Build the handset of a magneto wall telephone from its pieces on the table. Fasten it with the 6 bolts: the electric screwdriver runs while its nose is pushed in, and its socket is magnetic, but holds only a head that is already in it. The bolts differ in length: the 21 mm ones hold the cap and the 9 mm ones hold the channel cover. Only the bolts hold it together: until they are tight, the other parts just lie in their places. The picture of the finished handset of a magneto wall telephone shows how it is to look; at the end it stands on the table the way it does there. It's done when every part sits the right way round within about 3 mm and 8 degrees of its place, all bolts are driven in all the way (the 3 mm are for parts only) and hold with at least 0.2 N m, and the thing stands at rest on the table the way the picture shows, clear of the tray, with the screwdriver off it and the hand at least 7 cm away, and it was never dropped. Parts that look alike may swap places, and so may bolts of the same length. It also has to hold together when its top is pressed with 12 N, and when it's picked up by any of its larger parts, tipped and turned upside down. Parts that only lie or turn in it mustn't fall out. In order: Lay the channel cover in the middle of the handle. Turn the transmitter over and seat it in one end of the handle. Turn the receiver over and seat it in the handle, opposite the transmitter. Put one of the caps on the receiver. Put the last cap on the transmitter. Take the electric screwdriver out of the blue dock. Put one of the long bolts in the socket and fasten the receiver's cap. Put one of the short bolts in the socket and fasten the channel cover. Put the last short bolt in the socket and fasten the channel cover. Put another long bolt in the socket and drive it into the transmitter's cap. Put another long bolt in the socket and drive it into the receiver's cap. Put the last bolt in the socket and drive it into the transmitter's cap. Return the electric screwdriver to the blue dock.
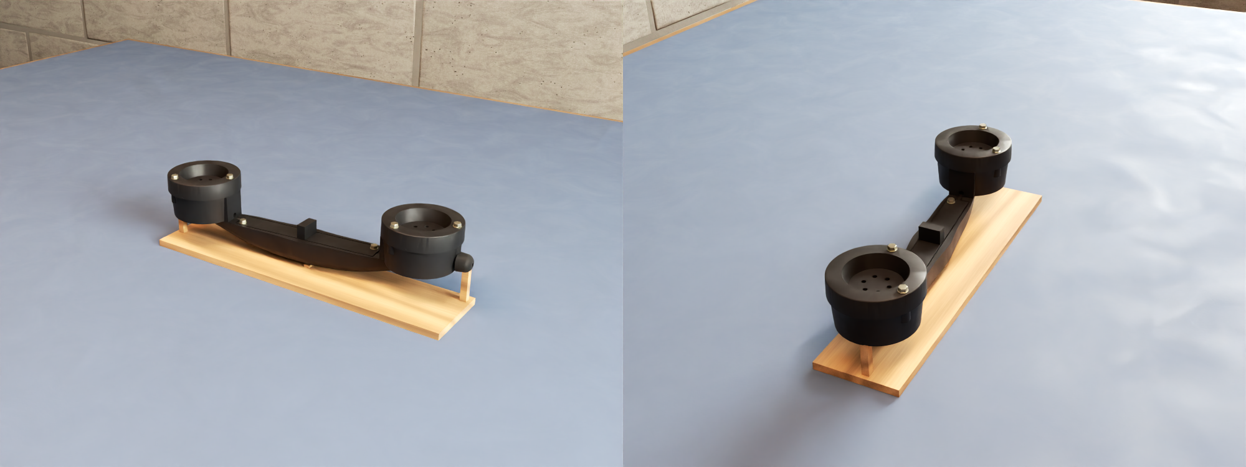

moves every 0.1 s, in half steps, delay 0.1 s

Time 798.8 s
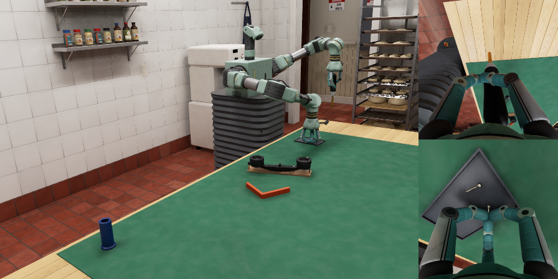C517 R636664750499600500464500407000t500492630i507505630m493504629e579580717 L688597827499600500597501475030t500491637i494483642m459503643e681539897

R496496501
R496490501t500502500m501500501
R496484501t500502499m501500500
R496478501i497498498
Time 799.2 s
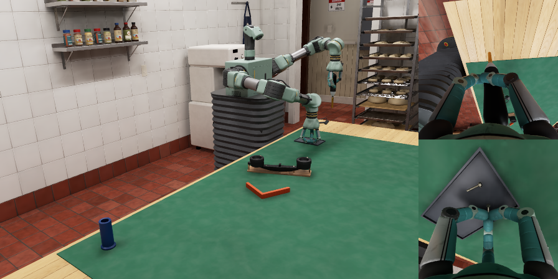C517 R636663751499600500464500407000t500492631i507505631m493504630e579580717 L688597827499600500597501475030t500491637i494483642m459503643e681539897

R496476501t500502499m502499499
R498474500
R498474500
R498474500i497497498
